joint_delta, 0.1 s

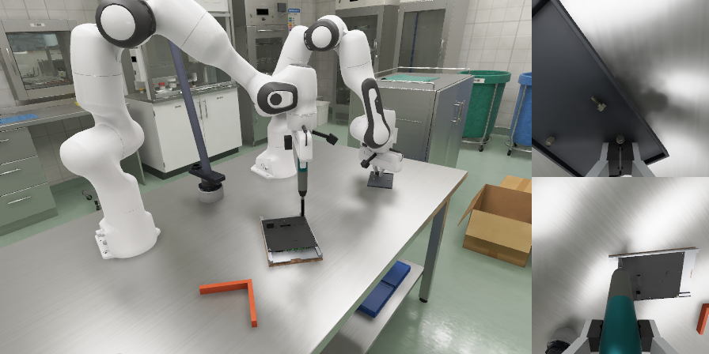R joints 29 10 24 125 -5 47 11, 398 78 223, -1 0 -100, 70 -71 -1, 31. L joints -6 26 -17 146 37 12 19, 429 579 16, 0 0 -100, -97 22 0, 2. Camera 964 -655 585, -64 65 -41, 73 69 -5

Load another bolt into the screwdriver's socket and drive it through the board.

R500499500503499496501469 L500500500500500500500498
